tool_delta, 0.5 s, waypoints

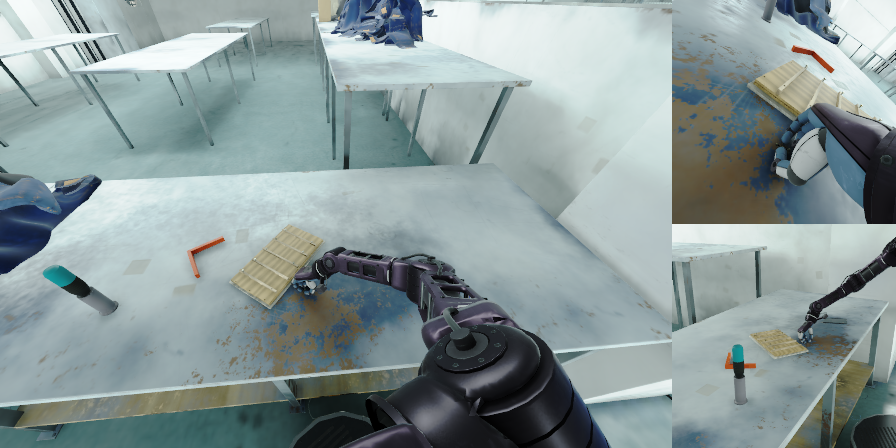R -108 698 386, -9 97 -20, -91 0 41, 2, tips 15 29 90, 15 50 91, 5 36 62, -9 34 56, -18 33 50. Base. Head -34 44. Camera 695, 0 70 71, 100 0 0

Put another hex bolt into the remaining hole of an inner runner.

R500500501500500500498t500506500i501492499m500500500r500500500l500500500 B500500500
